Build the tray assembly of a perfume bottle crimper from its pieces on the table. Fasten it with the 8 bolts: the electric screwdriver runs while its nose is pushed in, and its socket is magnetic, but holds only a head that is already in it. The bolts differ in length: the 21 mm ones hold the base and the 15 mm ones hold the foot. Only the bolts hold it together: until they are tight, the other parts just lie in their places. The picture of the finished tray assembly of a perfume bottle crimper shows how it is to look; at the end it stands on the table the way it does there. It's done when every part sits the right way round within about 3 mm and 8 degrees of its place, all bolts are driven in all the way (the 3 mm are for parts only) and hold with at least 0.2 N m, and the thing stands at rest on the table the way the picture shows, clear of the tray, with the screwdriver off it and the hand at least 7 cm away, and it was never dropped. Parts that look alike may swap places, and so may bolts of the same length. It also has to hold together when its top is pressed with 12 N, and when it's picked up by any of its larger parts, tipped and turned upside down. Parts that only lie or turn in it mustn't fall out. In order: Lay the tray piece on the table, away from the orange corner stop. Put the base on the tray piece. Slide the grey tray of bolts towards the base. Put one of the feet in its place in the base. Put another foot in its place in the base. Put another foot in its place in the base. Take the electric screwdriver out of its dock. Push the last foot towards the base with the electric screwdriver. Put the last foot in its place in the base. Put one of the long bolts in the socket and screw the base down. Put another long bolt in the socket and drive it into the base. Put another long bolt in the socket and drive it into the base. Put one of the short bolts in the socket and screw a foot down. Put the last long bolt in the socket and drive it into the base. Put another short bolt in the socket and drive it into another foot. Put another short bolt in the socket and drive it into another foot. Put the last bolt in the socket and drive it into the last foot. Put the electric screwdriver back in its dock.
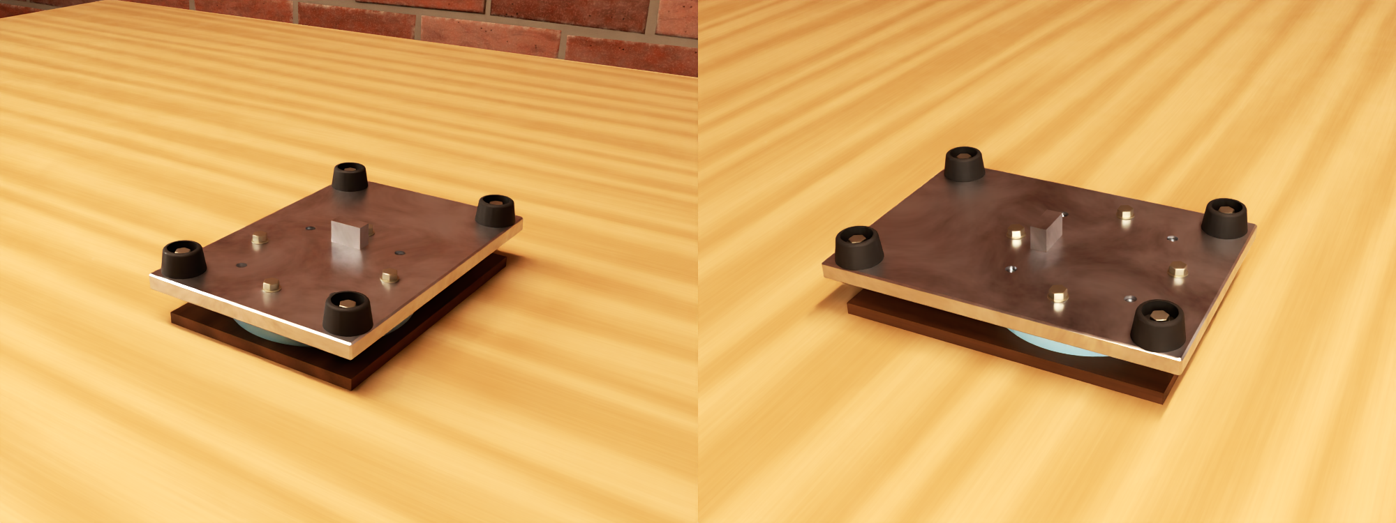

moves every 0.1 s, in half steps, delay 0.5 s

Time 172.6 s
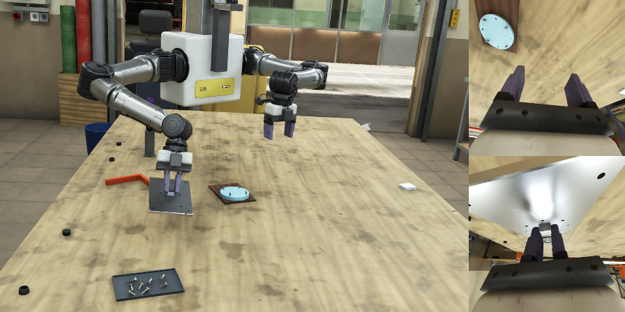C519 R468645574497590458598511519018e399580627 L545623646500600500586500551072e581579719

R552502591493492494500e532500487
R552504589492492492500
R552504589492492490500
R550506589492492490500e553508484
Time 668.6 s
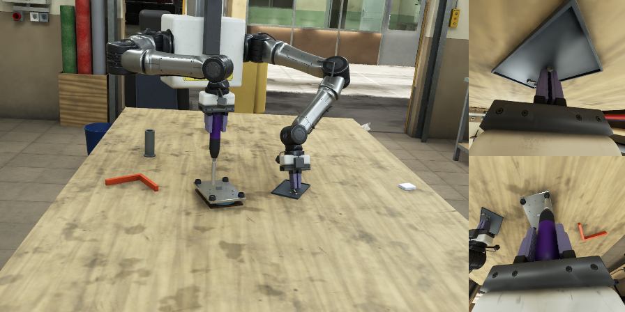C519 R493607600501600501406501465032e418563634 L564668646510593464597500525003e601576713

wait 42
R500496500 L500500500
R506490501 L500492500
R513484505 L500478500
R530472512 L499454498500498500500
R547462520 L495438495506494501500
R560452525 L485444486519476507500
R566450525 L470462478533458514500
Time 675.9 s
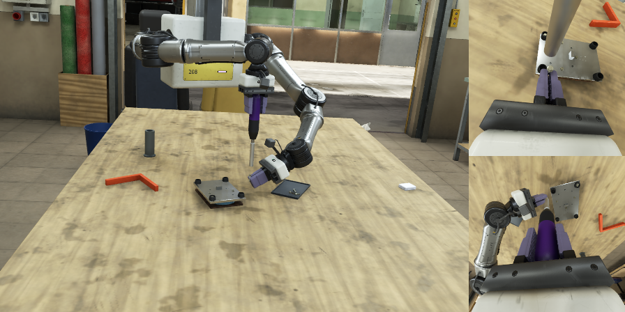C519 R521594612501600501406501465032e444556637 L522653614418549470465499594003e578604704

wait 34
R500500500
R501506502
R500516506
R500524508
R498526508
R499520506
R501514502
R502508500 L500498500
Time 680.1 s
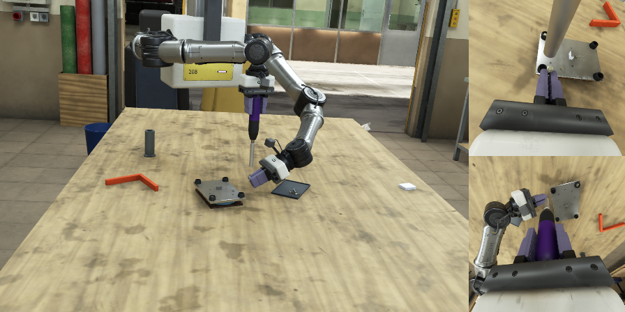C519 R521595612501600501406501465032e444557637 L522653614418549470465499594003e578604704

R500504500
R499500498
hold
R502500499 L500498498
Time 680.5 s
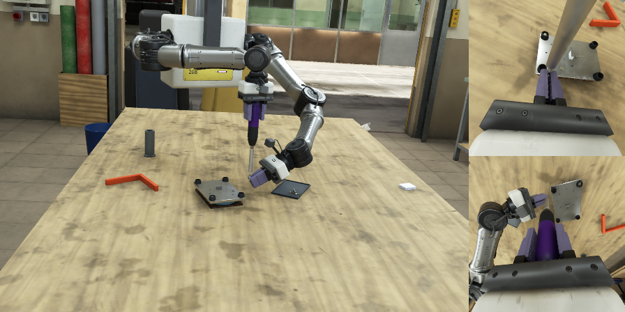C519 R521600614501600501406501465032e443560637 L522653614418549470465499594003e578604704

R504500501
R503500503
hold
R498500501
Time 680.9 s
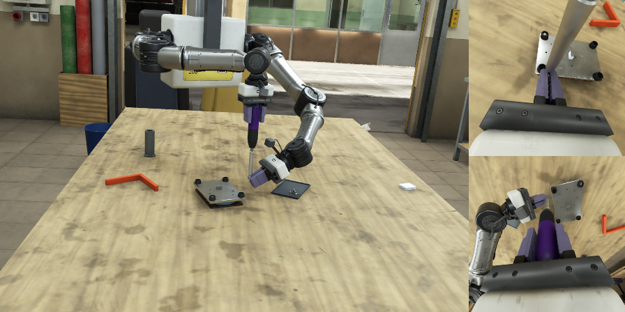C519 R521601614501600501406501465032e443560637 L522653615418549470465499594003e578604704

R496500501
hold
R497502497
hold
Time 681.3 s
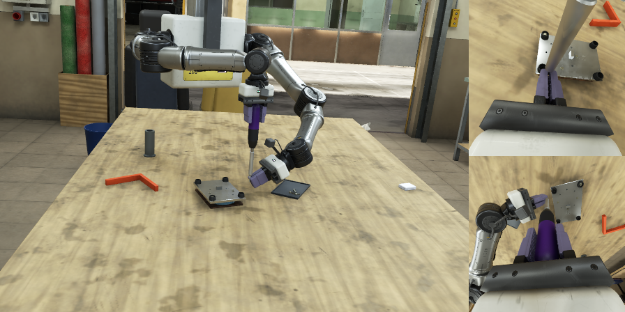C519 R522601614501600501406501465032e443560637 L523653615418549470465499594003e578604704

R499502496
R503498497
R502498499500508500500
R502498500500522500500
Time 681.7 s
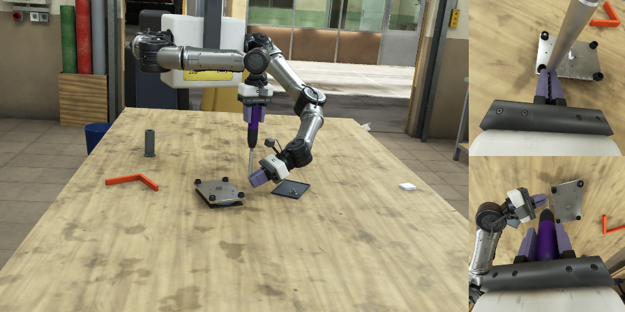C519 R521601614501600501406501465032e442560636 L522653615418549470465499594003e578604704

R501498502500532500500
R502498500500538500500
R502500500500538500500
R500496500500538500500
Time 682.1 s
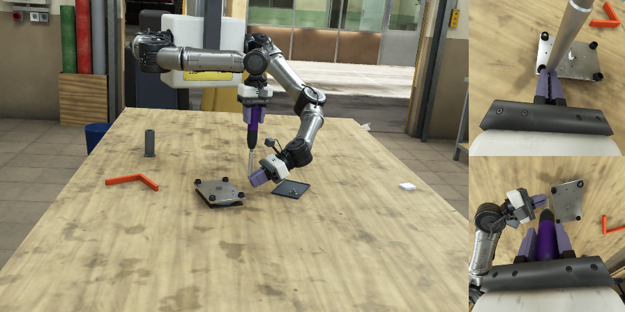C519 R521602613501600501406501466032e443561637 L522653614418549470465499594003e578604704

R500496500498538500500
R500498500500538500500
R500498498500536500500
R500498498500536500500
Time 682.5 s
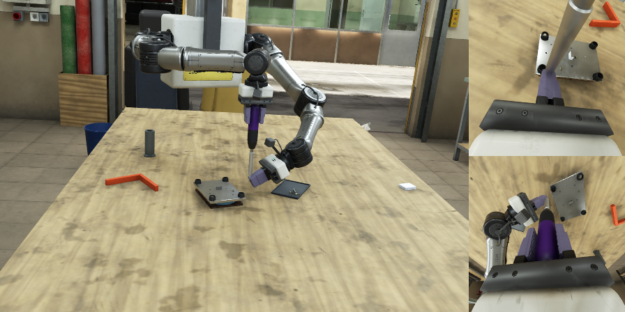C519 R521602614501600501401501489032e443561637 L522653615418549470465499594000e578604704

R500498500498538500500
R500498500498538500500
R500498498500538498500
R500498498500538498500
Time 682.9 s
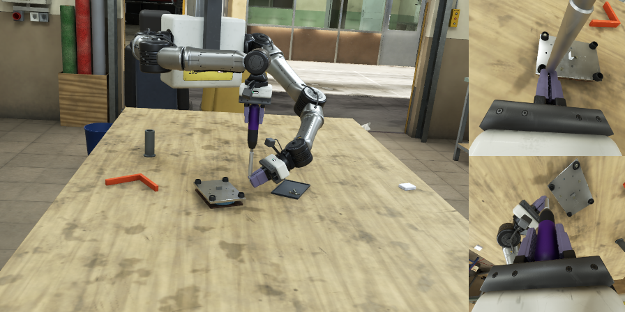C519 R521602614501600501401501517032e443561637 L522653614418549470465499594000e578604704

R500498498498538500500
R500500500498536500500
R500500498500536500500
R502500499498538500500
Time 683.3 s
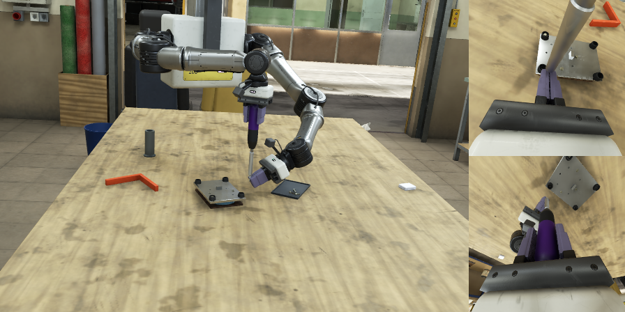C519 R521602614501600501410501543032e443561637 L523653614418549470465499594002e578604704

R500498498498538500500
R500500500498538500500
R500500500498538500500
R500500500500536500500
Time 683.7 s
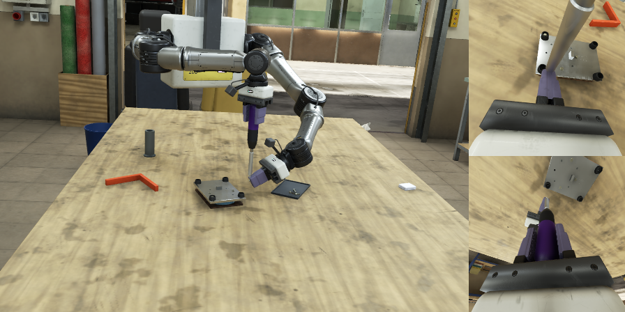C519 R521602614502600500425501566032e443561637 L523653614418549470465499594000e578604704

R500500498499536498500
R500498498499538498500
R500498498498532500500
hold
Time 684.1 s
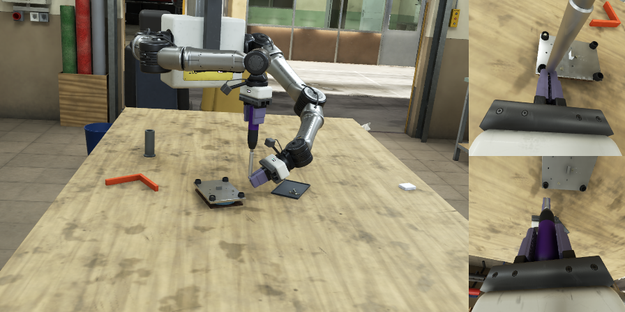C519 R521602614501600500447501585032e443561637 L523653614418549470465499594000e578604704

R500498498498504500500
hold
hold
hold
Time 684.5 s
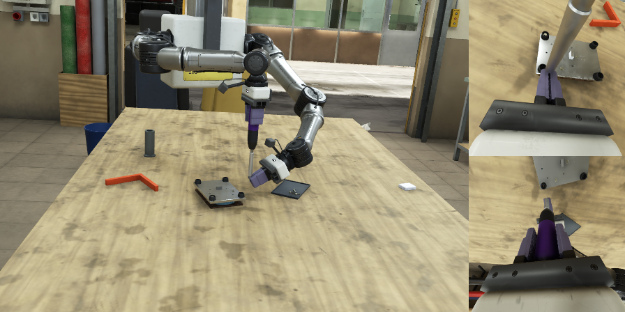C519 R521602614502600500472501596032e443561637 L523653614418549470465499594002e578604704

hold
hold
hold
hold
hold
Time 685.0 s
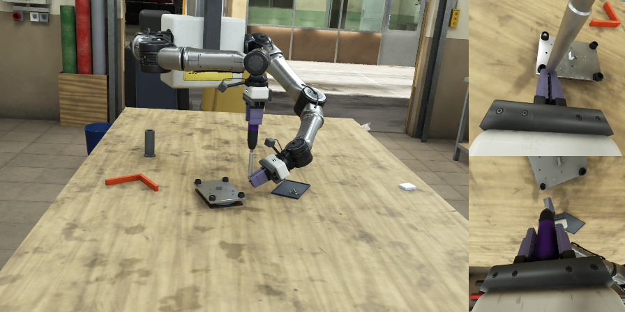C519 R521602614501600500475500597032e443561637 L522653614418549470465499594003e578604704

hold
R500500500
R500502498
R500504498 L500500500500500500515
L500500500500500500510
R500500500498500500500
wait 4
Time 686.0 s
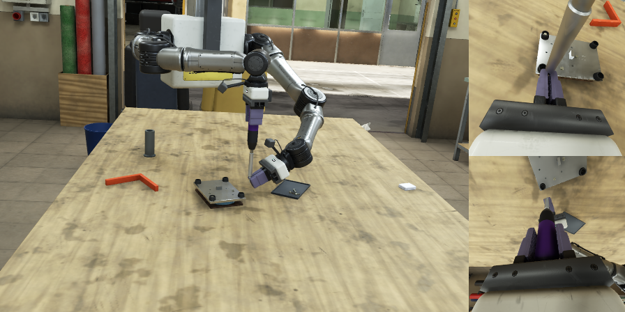C519 R521603614502600500475500597032e443561637 L522653614418549470465499594003e578604704

hold
R499498498500494500500
R495496497500484500500
R485494494500466500500
R476492490500444500500
R470498486500428500500
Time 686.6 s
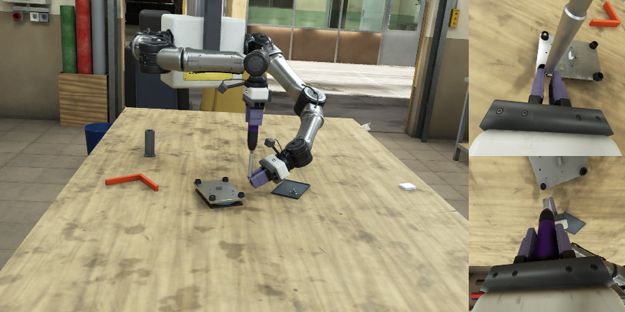C519 R521603614502600499475501597032e442561636 L522653615418549470465499594013e578604704

R470506486500420500500
R470512488500418500500
R469512490500416500500
R470512488500418500500
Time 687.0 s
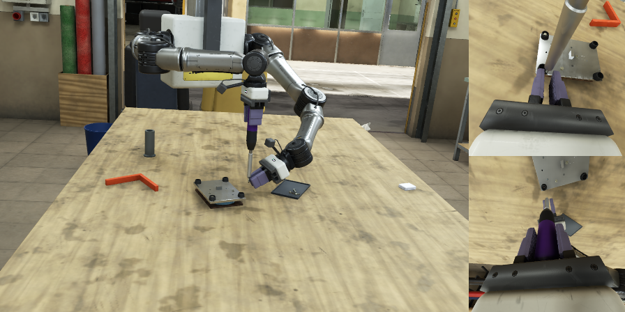C519 R519602614502600499458501591032e440561636 L523653615418549470465499594013e578604704

R470512486500418502500
R470514486500418502500
R472512489500420500500
R476510490502434500500
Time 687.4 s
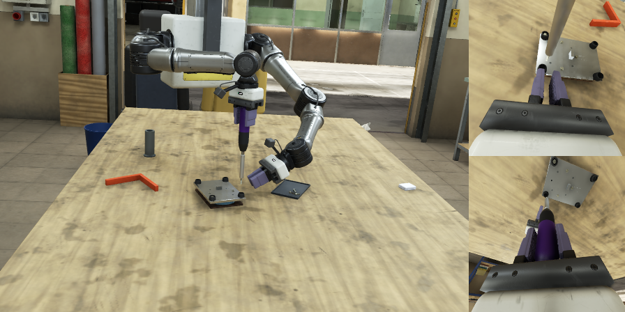C519 R512604611502600500415502552032e434562635 L523653615418549470465499594013e578604704

R483506494500454500500
R491504496500474500500
hold
hold
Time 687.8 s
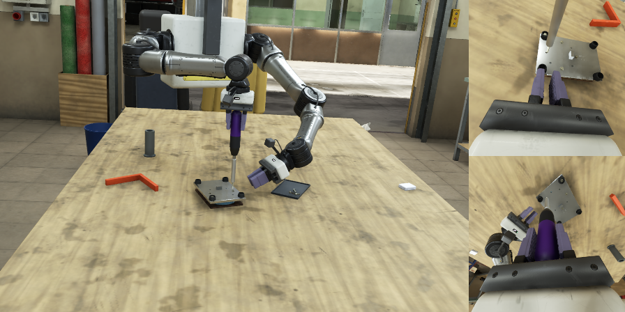C519 R506607608501600501400501495032e428564634 L523653615418549470465499594013e578604704

R500498500500500500500
hold
hold
hold
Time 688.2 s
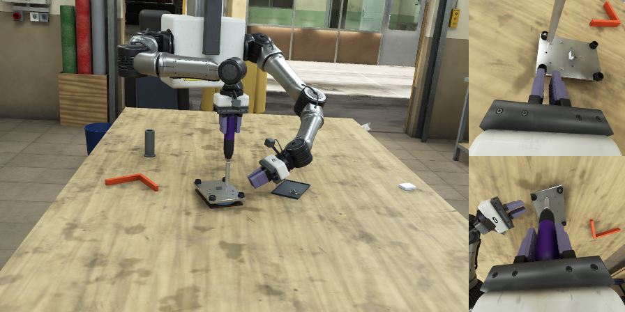C519 R503609607501600501406501466032e426565634 L522653615418549470465499594013e578604704

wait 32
R500500500
R502502500
R500506498
R500508498
R500508500
R500506500
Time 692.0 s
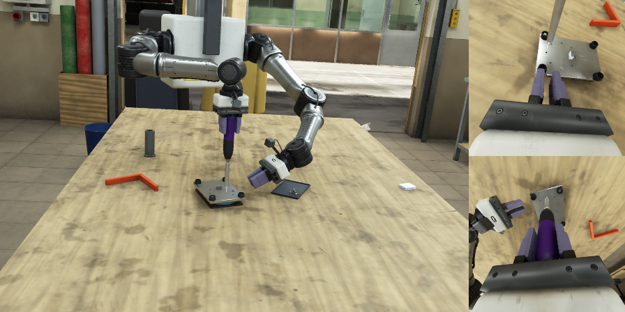C519 R503609607501600501406501466032e426565634 L523653615418549470465499594013e578604704

R500506500
R500508500
R500508500
R500506500
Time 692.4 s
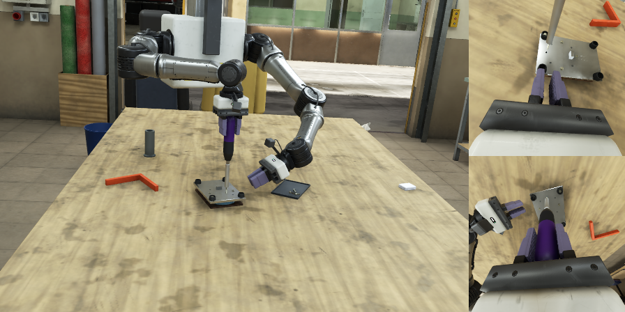C519 R503611607501600501406501466032e426566634 L523653615418549470465499594013e578604704

R500506498
R500506498
R500508500
R500508500
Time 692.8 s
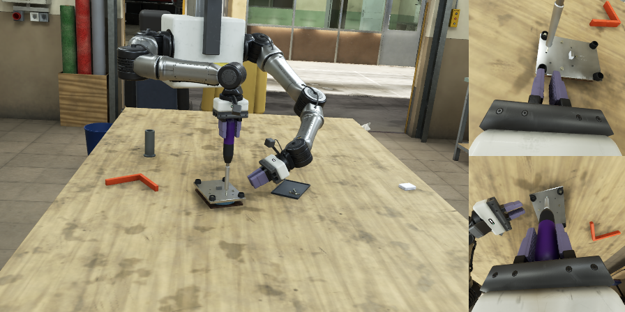C519 R503613607501600501406501466032e426567634 L523653615418549470465499594013e578604704

R500508500
R500506500
R500504500
hold
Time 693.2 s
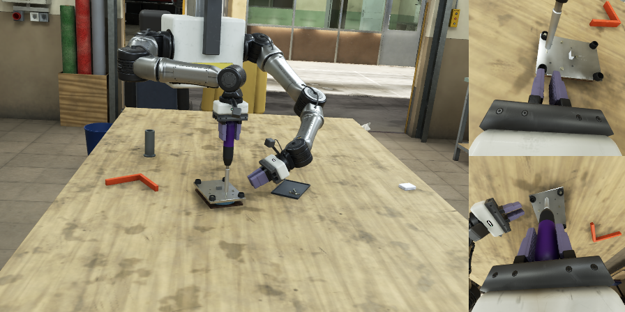C519 R503615607501600501406501466032e426568634 L523653615418549470465499594013e578604704

hold
hold
hold
hold
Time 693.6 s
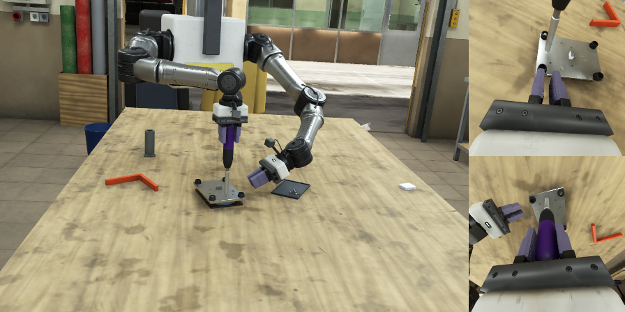C519 R503617607501600501406501466032e426569634 L523653615418549470465499594013e578604704

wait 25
L500500500500500500503
L495500503
R500502500 L485500509500500500496
R500504500 L469500519500500498500e511492505
R500504500 L452500529501500496495
R500506500 L442500535501500496500
R500508500 L438504540501500496496
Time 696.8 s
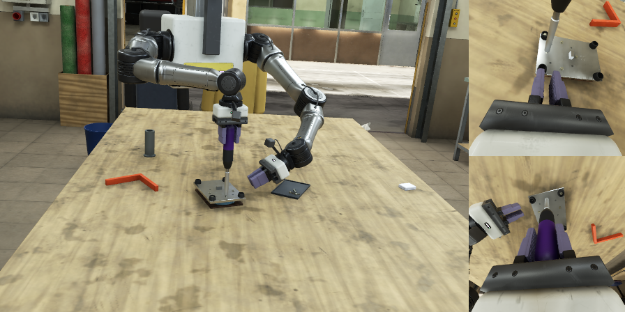C519 R503617607501600501406501466032e426569634 L522653615418549470465499594013e578604704

R500508500 L448512535501500496497
R500510500 L466522522
L483526510
R498510501 L493526504
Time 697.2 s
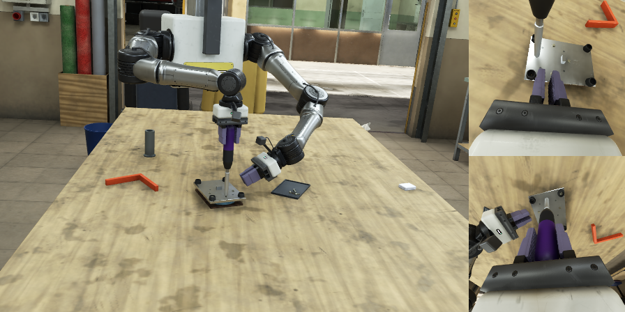C519 R503617607501600501406501466032e426569635 L513653620419551470465499594006e581603706

L500520502
R500510500 L500512502500500498500
L502506500
hold
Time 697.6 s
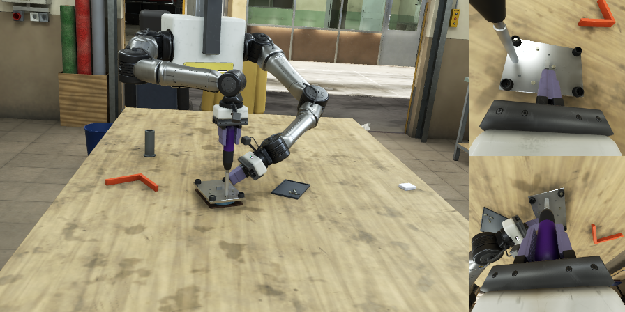C519 R503618606501600502406501466032e427569635 L505657625420552471465499594000e580604706

R498510501
hold
R498510501
R500510502
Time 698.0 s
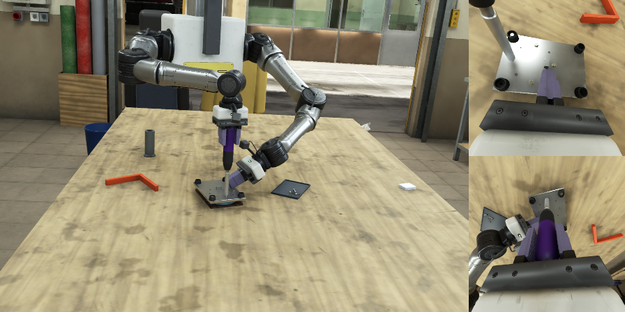C519 R503618606501600502406501466032e427569635 L505659625420553471465500594000e579605706

hold
R500510502
hold
hold
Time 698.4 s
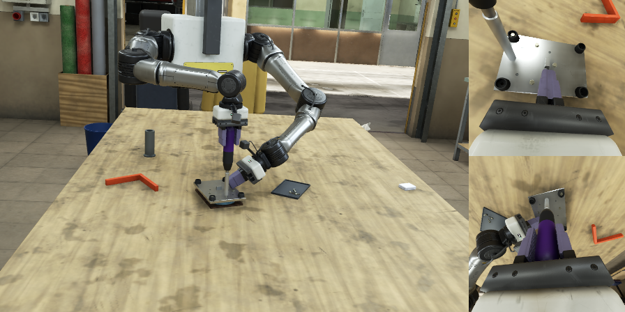C519 R503618606501600502406501466032e427569635 L505659625420553471465500594000e579605706

R498512501
hold
hold
R500510502
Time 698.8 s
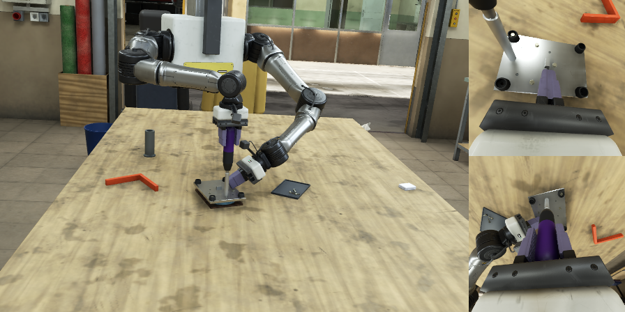C519 R503618606501600502406501466032e427569635 L505659625420553471465500594000e579605706

hold
R500512502
hold
hold
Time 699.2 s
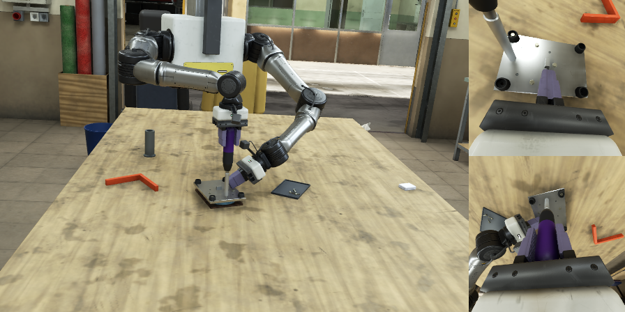C519 R503619606501600502406501466032e427570635 L505659625420553471465500594000e579605706

hold
R498512501
hold
hold
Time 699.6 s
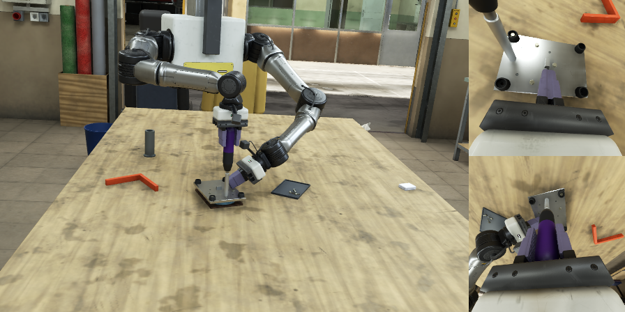C519 R503619606501600502406501466032e427570635 L505659625420553471465500594000e579605706

hold
hold
R500510502
hold
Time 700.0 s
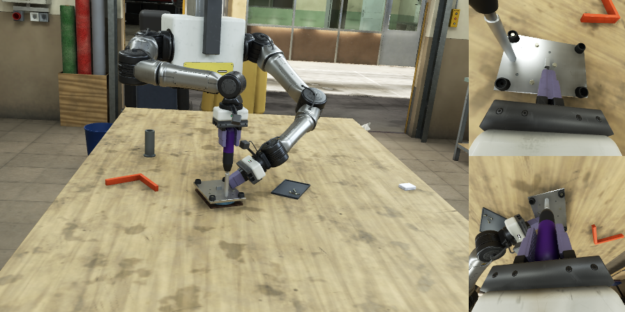C519 R503619606501600502406501466032e427570635 L505659625420553471465500594000e579605706

hold
hold
hold
hold
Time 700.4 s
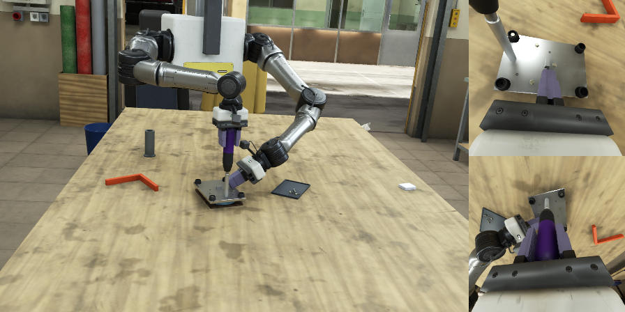C519 R503619606501600502406501466032e427570635 L505659625420553471465500594000e579605706

hold
hold
hold
hold
